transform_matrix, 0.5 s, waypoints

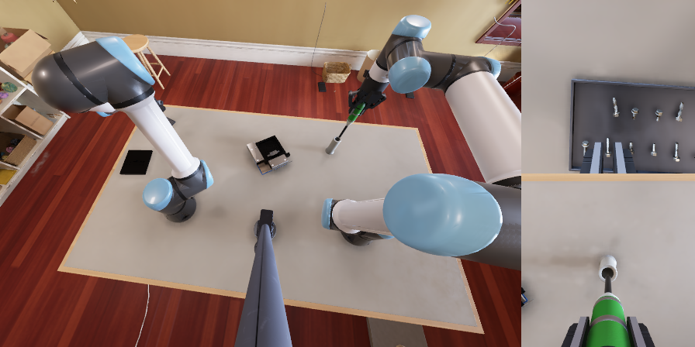R 475 -318 312, 0 0 -100, 0 -100 0, 31. L 560 686 54, 0 0 -100, -94 34 0, 8. Camera -100 7 842, 42 5 -91, 12 -99 0
right matrix: 1.000 -0.001 0.003 0.475 -0.001 -1.000 -0.001 -0.318 0.003 0.001 -1.000 0.312; gripper: 0.031
left matrix: -0.335 -0.942 0.003 0.560 -0.942 0.335 -0.004 0.686 0.003 -0.004 -1.000 0.054; gripper: 0.008

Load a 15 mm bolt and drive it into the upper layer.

right matrix: 1.000 -0.001 0.000 0.475 -0.001 -1.000 -0.001 -0.316 0.000 0.001 -1.000 0.320; gripper: 0.000
left matrix: -0.339 -0.941 0.003 0.560 -0.941 0.339 -0.004 0.686 0.003 -0.004 -1.000 0.053; gripper: 0.009
